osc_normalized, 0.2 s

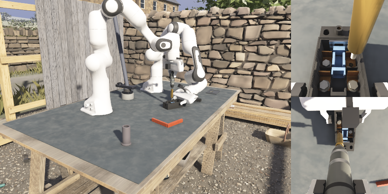R 392 6 233, 1 2 -100, 89 -46 1, 31. L 426 36 39, -40 -80 -44, -89 45 0, 76. Camera 1057 -1378 490, -52 81 -27, 84 54 2

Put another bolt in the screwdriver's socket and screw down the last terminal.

[0.000, 0.000, 0.000, 0.000, 0.000, 0.000, 1.00, 0.000, 0.000, 0.000, 0.000, 0.000, 0.000, 0.09]
